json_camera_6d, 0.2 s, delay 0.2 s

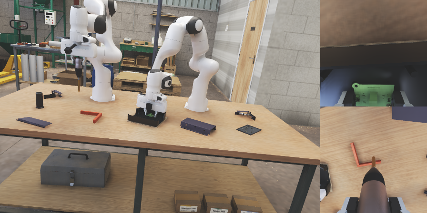R -438 -239 1273, -11 95 30, -96 -17 21, 37. L -60 50 1509, -10 95 30, 92 21 -34, 44. Camera 527, 10 -95 -30
{"right": {"position": [-0.438, -0.239, 1.273], "rotation": [-0.247, 0.263, -0.933, -0.963, -0.172, 0.206], "gripper": 0.037}, "left": {"position": [-0.060, 0.050, 1.509], "rotation": [0.386, -0.235, 0.892, 0.916, 0.207, -0.342], "gripper": 0.044}}

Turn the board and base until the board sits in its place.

{"right": {"position": [-0.438, -0.240, 1.273], "rotation": [-0.247, 0.263, -0.933, -0.963, -0.172, 0.206], "gripper": 0.027}, "left": {"position": [-0.069, 0.050, 1.507], "rotation": [0.169, -0.277, 0.946, 0.980, 0.147, -0.132], "gripper": 0.034}}
